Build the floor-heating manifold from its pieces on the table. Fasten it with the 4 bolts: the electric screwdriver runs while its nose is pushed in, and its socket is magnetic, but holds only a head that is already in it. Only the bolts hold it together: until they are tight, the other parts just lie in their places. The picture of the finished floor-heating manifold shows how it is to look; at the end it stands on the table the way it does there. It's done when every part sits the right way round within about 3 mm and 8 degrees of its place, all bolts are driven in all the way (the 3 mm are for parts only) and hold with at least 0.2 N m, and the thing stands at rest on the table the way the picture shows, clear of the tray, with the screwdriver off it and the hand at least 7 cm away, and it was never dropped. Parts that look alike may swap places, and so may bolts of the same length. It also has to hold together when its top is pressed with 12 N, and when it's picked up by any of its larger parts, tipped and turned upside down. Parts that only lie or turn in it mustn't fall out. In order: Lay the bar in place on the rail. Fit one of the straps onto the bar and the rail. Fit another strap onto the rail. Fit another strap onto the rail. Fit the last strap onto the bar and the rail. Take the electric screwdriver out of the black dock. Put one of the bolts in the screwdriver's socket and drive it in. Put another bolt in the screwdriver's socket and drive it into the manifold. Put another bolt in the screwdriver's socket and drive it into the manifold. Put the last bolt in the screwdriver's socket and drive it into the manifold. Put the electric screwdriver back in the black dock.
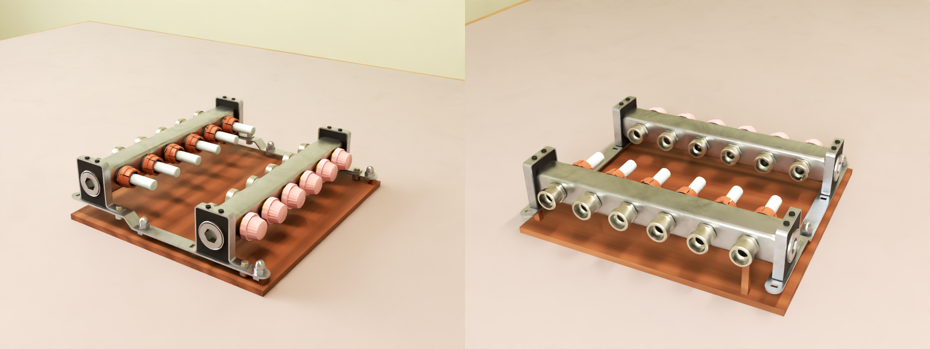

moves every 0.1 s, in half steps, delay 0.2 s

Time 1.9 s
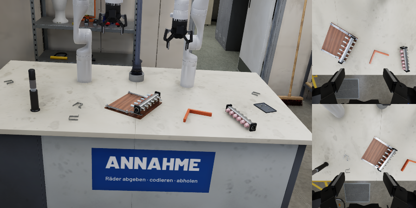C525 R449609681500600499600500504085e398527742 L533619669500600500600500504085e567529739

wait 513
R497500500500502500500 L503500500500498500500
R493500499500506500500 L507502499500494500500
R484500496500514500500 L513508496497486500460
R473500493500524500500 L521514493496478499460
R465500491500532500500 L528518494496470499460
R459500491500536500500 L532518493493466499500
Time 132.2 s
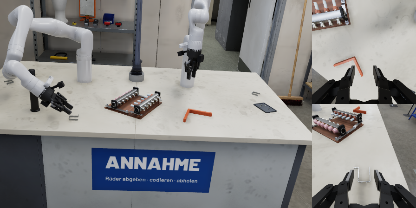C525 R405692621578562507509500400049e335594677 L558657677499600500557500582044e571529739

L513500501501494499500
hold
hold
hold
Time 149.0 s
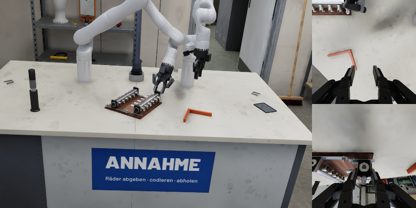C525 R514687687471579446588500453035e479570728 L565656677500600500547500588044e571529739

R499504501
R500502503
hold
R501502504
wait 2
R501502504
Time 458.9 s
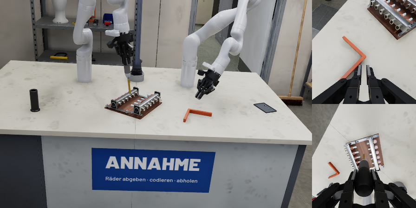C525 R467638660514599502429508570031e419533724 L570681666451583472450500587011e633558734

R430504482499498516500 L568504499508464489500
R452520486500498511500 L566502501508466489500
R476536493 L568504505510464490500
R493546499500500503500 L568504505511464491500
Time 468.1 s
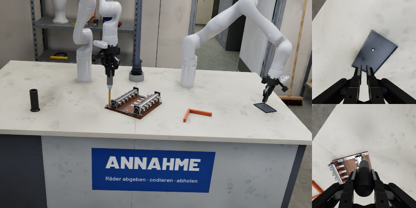C525 R449654655501600501427500568031e420535718 L670693696489599508439500421011e624562711

hold
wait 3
R499498501
hold
R500500500
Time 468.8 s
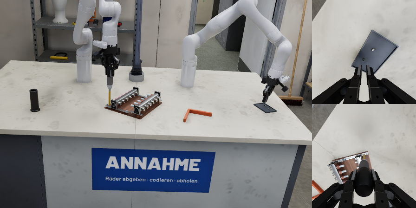C525 R449654655501600501427500568031e420535718 L670693696489599508439500421011e624562711

hold
R501502499
hold
R500500500
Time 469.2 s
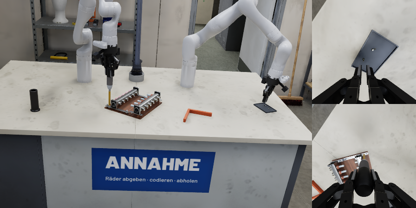C525 R449654655501600501427500568031e420535718 L670693696489599508439500421011e624562711

hold
hold
hold
hold
R500500500
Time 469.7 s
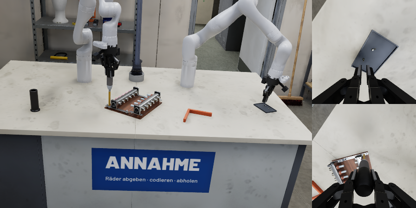C525 R449654655501600501427500568031e420535718 L670693696489599508439500421011e624562711

hold
R500504500
R500506500
R500508500
R500510500
R500510500
R500510500
R499510501
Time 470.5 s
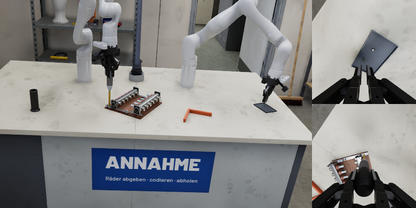C525 R449655655501600501427500568031e420535717 L670693696489599508439500421011e624562711

hold
R499510501
hold
R499512501
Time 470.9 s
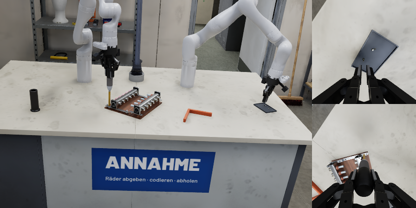C525 R449655655501600501427500568031e421536717 L670693696489599508439500421011e624562711

hold
hold
hold
hold
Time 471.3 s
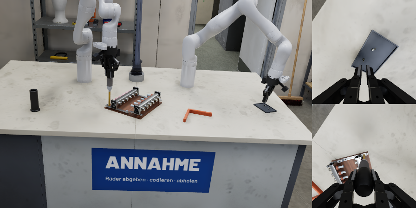C525 R449655655501600501427500568031e420536717 L670693696489599508439500421011e624562711

hold
hold
hold
hold
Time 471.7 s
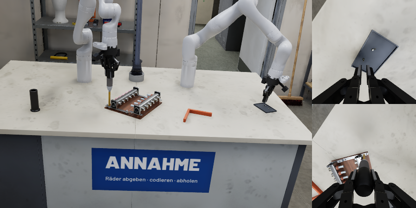C525 R449655655501600501427500568031e420536717 L670693696489599508439500421011e624562711

hold
R500510500
hold
hold
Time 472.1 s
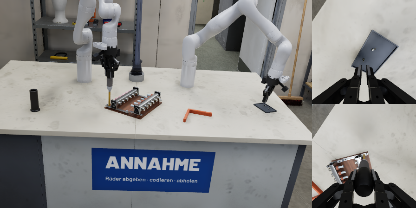C525 R449655655501600501427500568031e421536717 L670693696489599508439500421011e624562711

hold
hold
hold
hold
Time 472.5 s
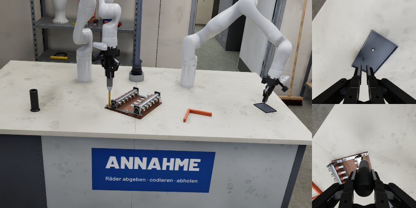C525 R449656655501600501427500568031e421536717 L670693696489599508439500421011e624562711

hold
hold
hold
hold
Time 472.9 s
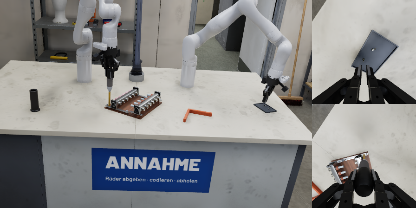C525 R449656655501600501427500568031e421536717 L670693696489599508439500421011e624562711

hold
hold
hold
hold
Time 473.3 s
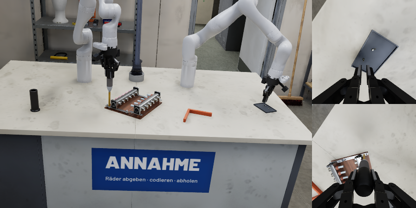C525 R449656655501600501427500568031e421536717 L670693696489599508439500421011e624562711

R499506501
R499504501
R499500501
R500496503
R499488501
R499478501
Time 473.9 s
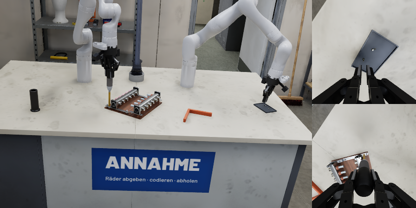C525 R449655655501600501427500568031e420536717 L670693696489599508439500421011e624562711

R500458500
R500446500
R500438500
R501438499
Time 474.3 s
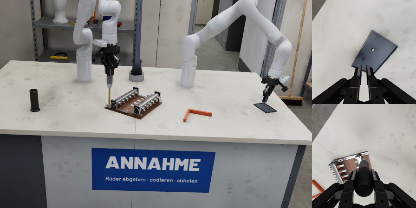C525 R449650656501600501427500568031e419534720 L670693696489599508439500421011e624562711

R501452499
R500468500
R500486500
hold
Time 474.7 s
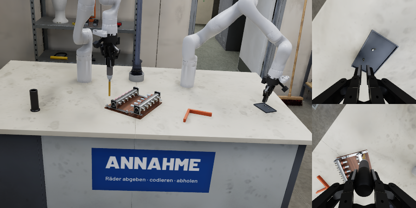C525 R449639655501600501427500568031e417533723 L670693696490599508439500421011e624562711

hold
hold
R500498500
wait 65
L500502500
L500504500500502500500
L500510500500506500500
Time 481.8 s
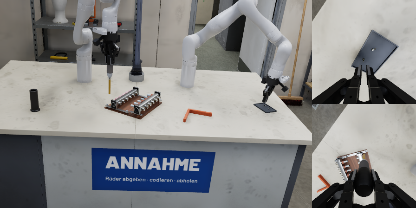C525 R449637655501600501427500568031e417533723 L670693696490599508439500421011e624562711

L500514503500508500500
L500518503500506500500
L501518504500504500500
L500516500500504500500
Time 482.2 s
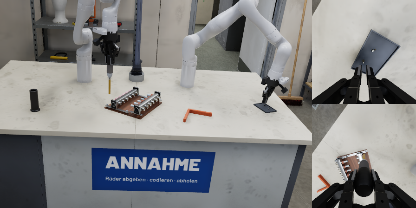C525 R449637655501600501427500568031e417533723 L671695696490599508436500423011e625563711

L501512501
L500508500
L500504500
L500502500
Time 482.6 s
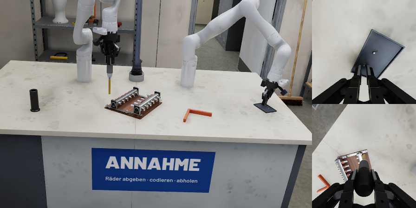C525 R449637655501600501427500568031e417533723 L671698696490599509434500425011e627565710

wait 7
L500502500500500500495
L500502500500500500495
L500502500500500500495
hold
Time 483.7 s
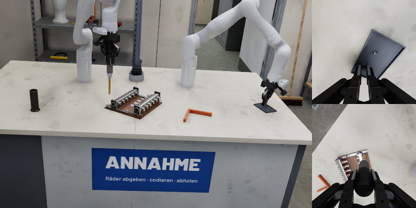C525 R449637655501600501427500568031e417533723 L671699696490599508434500425004e627565710

hold
hold
hold
hold
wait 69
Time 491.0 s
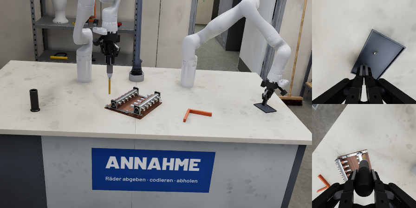C525 R449637655501600501427500568031e417533723 L671699696490599508434500425002e627565710

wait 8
R504498501 L500498500
R513498504499496499500 L500492500
R530498507496488496500 L499480499
R550496512494482492500 L500464497
R568494516493476487500 L491460492499504499500
R579492519490472485500 L483464480497510497500
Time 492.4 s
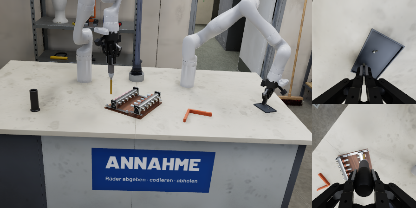C525 R452638656502600500425502566031e417533724 L671697696490599509434500425002e626564710

R582492519490470485500 L466474466496518496500
R585492522491470483500 L457484455494528494500
R587492523493470482500 L446492450493534493500
R582492524494470480500 L439496451491534492500
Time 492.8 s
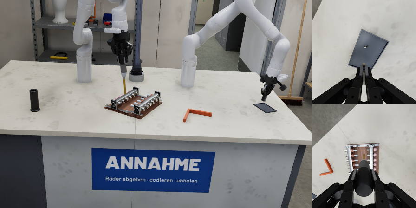C525 R467636660512599495414513550031e416532726 L667690692492599507429500429002e620558712

R581492523496468482500e508502500 L434496456489534492500
R579492525496470482500 L435496464489534494500
R582490524497470480500 L436496468489534494500
R579490522498470482500 L435496467489534494500
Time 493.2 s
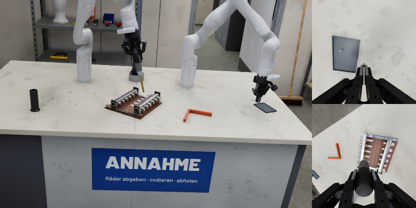C525 R485635664526596495408526528031e417532727 L654689682499600502414500449002e611552712

R572498518500474483500 L433496468487536496500
R560506513500480486500 L435496470489536497500
R543508508500488489500 L436494471487534499500
R523510505500494494500 L433496474487534499500
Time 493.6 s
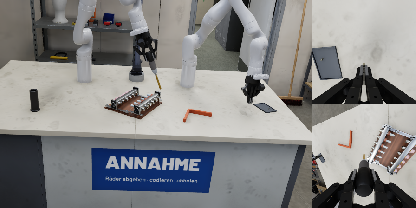C525 R502634669538593500408538508031e420534723 L640688676502600493404500473002e605547715

R510506504 L435496478487534499500
R503502500 L433496480487534502500
L435496481487534502500
L432496481487534502500
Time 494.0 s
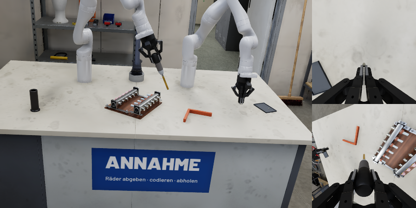C525 R508636671542591502409542503031e422535720 L625687670500599483400500501002e603543721

L430498482486534503500
L431496485487534504500
L432494487487534504500
L429496487489536506500
